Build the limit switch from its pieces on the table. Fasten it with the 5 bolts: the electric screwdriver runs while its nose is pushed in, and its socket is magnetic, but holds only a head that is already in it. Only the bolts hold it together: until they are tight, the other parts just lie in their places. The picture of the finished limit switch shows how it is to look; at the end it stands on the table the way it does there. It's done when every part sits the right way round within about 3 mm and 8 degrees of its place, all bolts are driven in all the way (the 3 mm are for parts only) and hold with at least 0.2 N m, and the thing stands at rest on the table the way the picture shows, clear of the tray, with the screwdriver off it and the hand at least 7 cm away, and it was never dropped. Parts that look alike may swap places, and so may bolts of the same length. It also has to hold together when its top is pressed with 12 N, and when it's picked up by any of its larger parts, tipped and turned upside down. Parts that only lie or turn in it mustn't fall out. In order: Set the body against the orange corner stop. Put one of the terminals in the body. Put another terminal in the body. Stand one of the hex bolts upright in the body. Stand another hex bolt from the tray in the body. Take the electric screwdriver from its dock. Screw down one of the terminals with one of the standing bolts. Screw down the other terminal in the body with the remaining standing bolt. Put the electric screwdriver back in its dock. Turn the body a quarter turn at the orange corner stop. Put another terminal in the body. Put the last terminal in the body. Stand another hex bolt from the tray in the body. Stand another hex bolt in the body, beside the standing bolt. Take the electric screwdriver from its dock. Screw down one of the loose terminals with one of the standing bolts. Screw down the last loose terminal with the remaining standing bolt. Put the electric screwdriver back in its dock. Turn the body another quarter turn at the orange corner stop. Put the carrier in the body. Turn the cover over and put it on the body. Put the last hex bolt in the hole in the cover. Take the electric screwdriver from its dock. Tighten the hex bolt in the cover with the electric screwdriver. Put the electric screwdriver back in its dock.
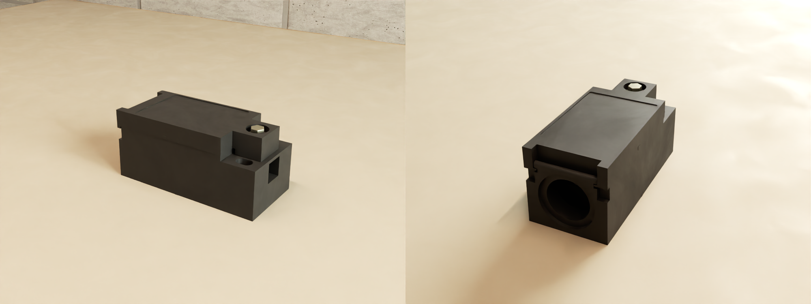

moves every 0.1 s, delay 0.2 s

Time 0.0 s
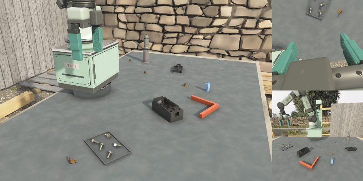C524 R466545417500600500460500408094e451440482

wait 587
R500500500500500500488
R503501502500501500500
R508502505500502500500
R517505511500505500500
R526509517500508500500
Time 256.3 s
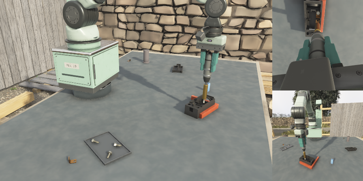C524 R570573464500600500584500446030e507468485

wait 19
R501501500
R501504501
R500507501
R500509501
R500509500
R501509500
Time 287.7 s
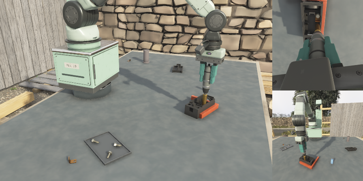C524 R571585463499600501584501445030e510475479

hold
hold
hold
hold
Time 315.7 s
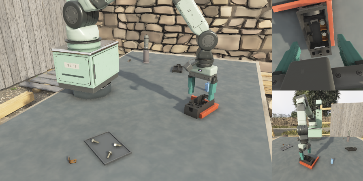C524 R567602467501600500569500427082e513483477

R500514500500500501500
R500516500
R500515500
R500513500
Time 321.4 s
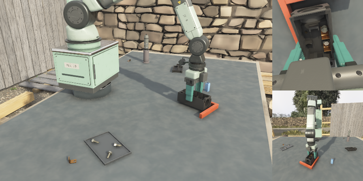C524 R564611482500600500427500431060e523484499

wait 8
R500500500
R503502499
R506504499
R507504499500500499500
R507503499
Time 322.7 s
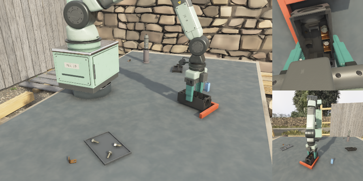C524 R565611482500600500427500432060e523485499

R507502499
R505501500
R503501500
R502501500
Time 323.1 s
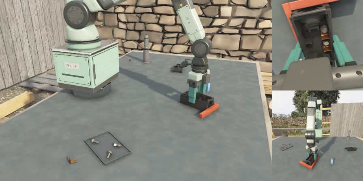C524 R567613481500600500427501432060e524487498

hold
R502501499500500500518
hold
hold
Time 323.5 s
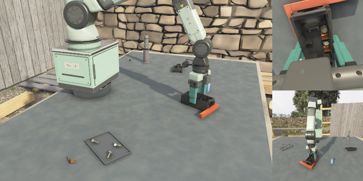C524 R568613481500600500427500432060e525488499

hold
hold
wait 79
R500495500
R500488500
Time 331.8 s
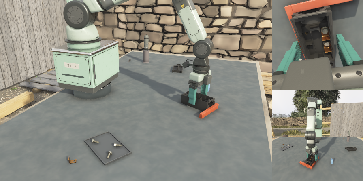C524 R569614481500600500427500432078e525489499

R499481499
R496478497
R488481490500502500500
R477485482500503500460
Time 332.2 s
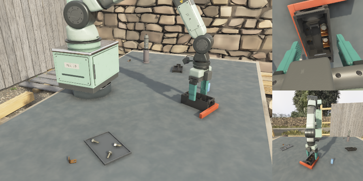C524 R568608481500600500427500432078e523485499

R468488474500504500460
R462490470500505500460
R460492469501506500460
R459493468500506500460
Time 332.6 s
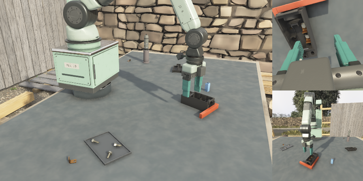C524 R557601472501600500424501435061e517476495

R460495468500505501500
R458496466500505501500
R459497467500506500500
R458497467500506500500
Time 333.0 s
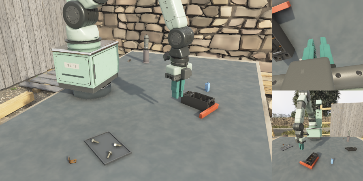C524 R540599458500600501419501442014e509470484

R459497467500506500500
R459497467500506501500
R460498467500505501500
R459498467500505500500
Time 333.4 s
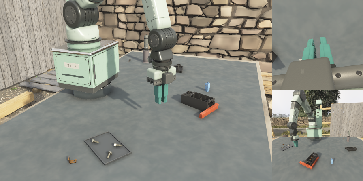C524 R522597444501600501414501450014e498466473

R458499467500506500500
R459500467500506500500
R461501468500505500500
R459501467500506500500
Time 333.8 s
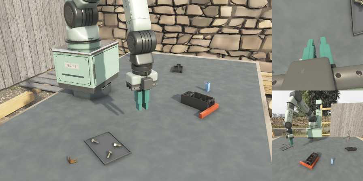C524 R504597430501600501410501457014e487465463

R459502467500506500500
R458502466499506501500
R459502468499505501500
R460503468500505500500
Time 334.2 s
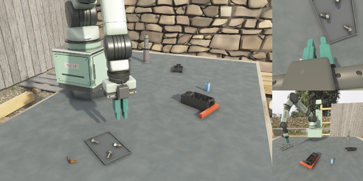C524 R486597416501600501406501465014e475467453

R459504467500506500500
R460505468500506500500
R460507468500505500500
R462509469500505500500
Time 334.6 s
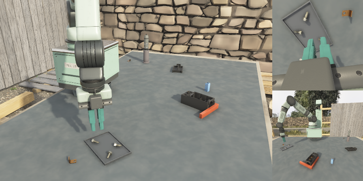C524 R469599402501600501404501473014e464471446

R467511473499505500500
R475513480499504500500
R486514489
R495514496
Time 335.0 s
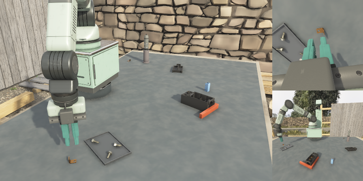C524 R453603390501600500402501480014e454478439

R500509499
hold
hold
hold
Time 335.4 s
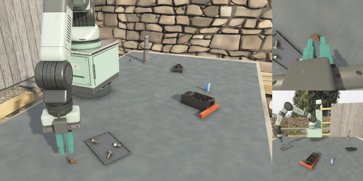C524 R451608388501600500402501481014e452483435

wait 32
R499502500
R499506500
R500512500500500499500
R500518500500500498500
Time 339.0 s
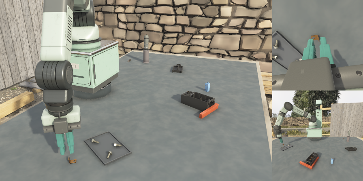C524 R451608388501600500402501481014e452483435

R500518500500501498500
R500513500
R499508500
hold
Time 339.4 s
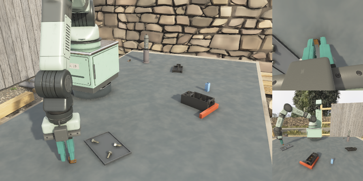C524 R451614388503600500402503481014e450488433

R500501500
R501500501500500500486
hold
R500500500
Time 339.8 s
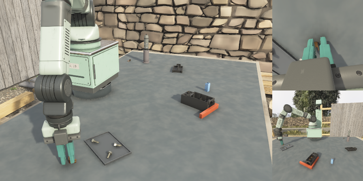C524 R451616388503600500402503482014e450490432

hold
hold
hold
hold
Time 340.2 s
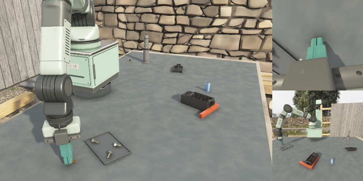C524 R451616388503600500402503482000e450490432

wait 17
R500498500
R500493500
R502488502
R508484507500502500500
R516482513500504500500
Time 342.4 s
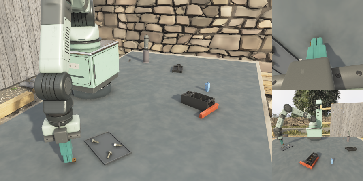C524 R451614388503600500402503482000e450489433

R526482521500506500500
R533485528500508500500
R536488531500509500500
R537490533501510500500
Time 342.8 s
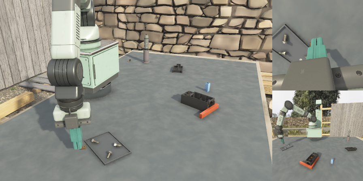C524 R458608393503600500401503487000e455480437

R539492534501510500500
R537493532501509500500
R539493533501509500500
R538494532500509500500
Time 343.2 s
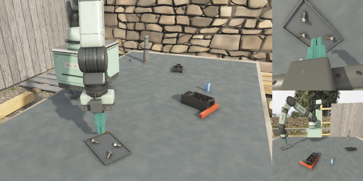C524 R473603407503600500400503501000e467473445

R539494533500510500500
R538495532501510500500
R539495532501509500500
R539495532500509501500
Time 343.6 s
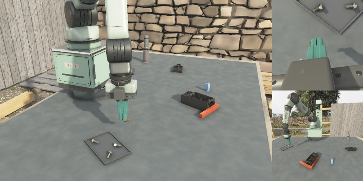C524 R492600423503600499402503518000e480468455

R538495532500510501500
R539496533500510500500
R538496532500509500500
R539497534501509500500
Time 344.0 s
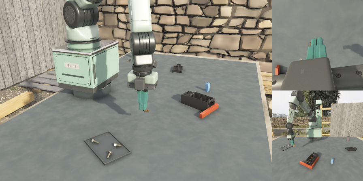C524 R509598437502600499405502532000e494466468

R538497533501509500500
R539498534500510500500
R539498533500510500500
R539499532500509500500
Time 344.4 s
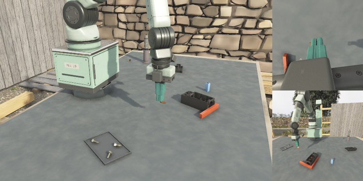C524 R526597451501600500411501545000e505466483

R540500533500509500500
R539500533500510500500
R538501532500510500500
R540502533500509500500
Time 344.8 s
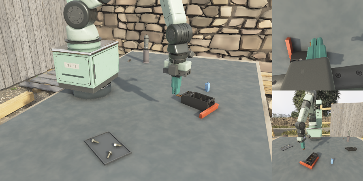C524 R543596465501600499418501557000e514469499

R539504533500509500500
R535506530500509500500
R529509525500507500500
R521512518500505499500
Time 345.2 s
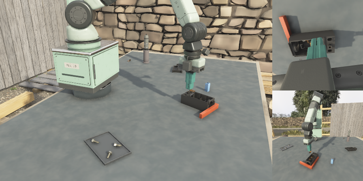C524 R560598479500600499427501568000e520476513

R510513508
R503512502
R500507500500500500500
hold
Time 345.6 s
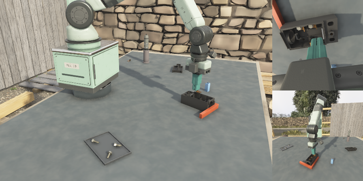C524 R567603485501600499431501573000e524483520

hold
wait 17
R500501500
R500504500501501500500
R499506500
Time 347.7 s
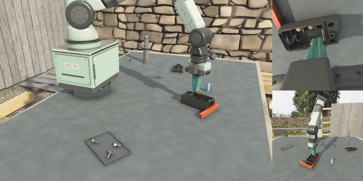C524 R567604485501600499431501573000e525484519

R499506500
R500505500
R501505500
R500506500
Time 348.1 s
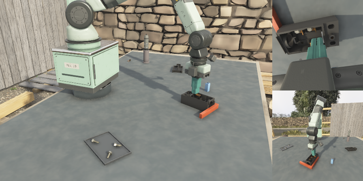C524 R567606485501600500432500573000e525485518

R500506500
R500506500
R501505501
R501504501
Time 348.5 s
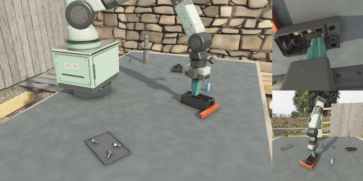C524 R567609485501600500432500573000e526487518

R502503501
R501503500
R501503500
R500503499
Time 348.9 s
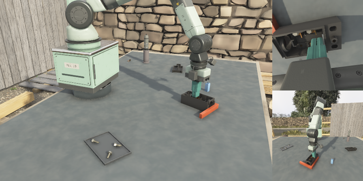C524 R568610485501600500432500573000e527489518

R500502500
R500502500
hold
hold
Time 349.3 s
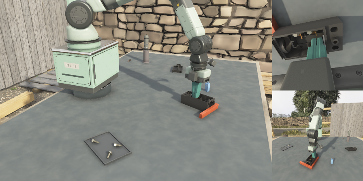C524 R568611485501600500432500573000e527489517

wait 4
R500501500500500501514
R500501500500500501509
hold
hold
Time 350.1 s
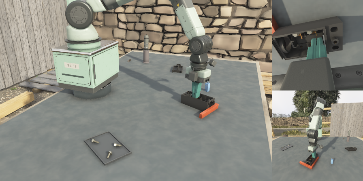C524 R568611485501600500432500573000e527490518

R500501500
hold
hold
hold
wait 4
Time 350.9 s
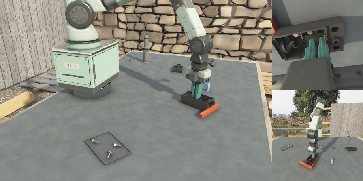C524 R568612485500600500432500573009e528490518

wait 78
R500498500
R500493499
R500487499
R500481501
R497476506500498500500
R493471515500495500500
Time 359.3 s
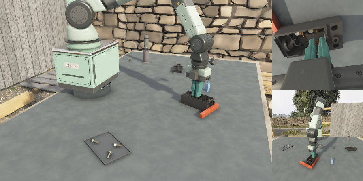C524 R568610485500600500432500573009e527488518

R489468523500492500520
R486468529500490500500
R485469533500489500500
R483471537500489501500
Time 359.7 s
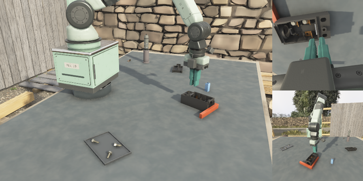C524 R565597491500600500427500568009e521477523

R482474539500488501500
R482478541500487500500
R481480542500487500500
R481483541500487501500
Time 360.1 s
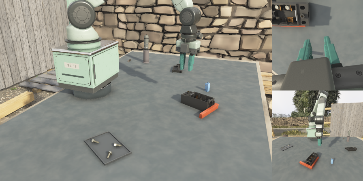C524 R558584506500600500417500555029e510465532

R480484543500487501500
R479486544500487501500
R479488544500486500500
R480490543501486500500
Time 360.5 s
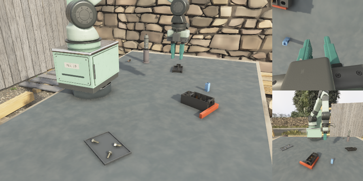C524 R550576524500600500407500538029e499456540

R481492543501487501500
R480493545500487501500
R479494545500486500500
R479495545500486500500
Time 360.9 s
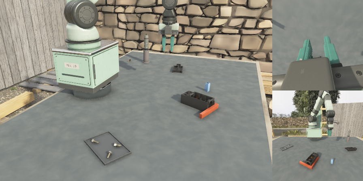C524 R541572543500600500402500518029e488451546

R479497545500486500500
R479499545500486500500
R480500545500486501500
R480500546500486501500
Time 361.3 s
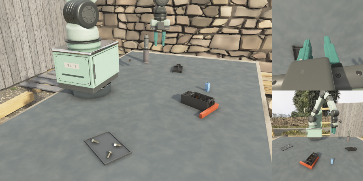C524 R534570561500600500400500500029e480449553

R480502546501486500500
R479504545501486500500
R480506544500486500500e496507514
R479508545500486500500
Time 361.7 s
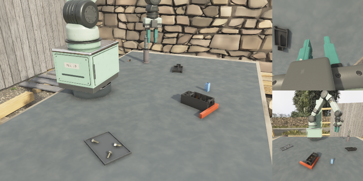C524 R524570583500600500403500476029e475450560

R480509544500487500500
R480510544501486500500
R480512543501486500500
R480513543500487500500
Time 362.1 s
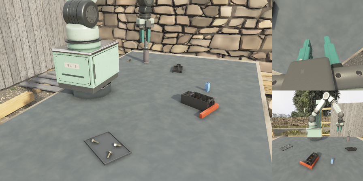C524 R515573602500600499410500457029e472454568

R481514543500487500500
R482516541501487500500
R481518542501487500500
R482519540500487500500
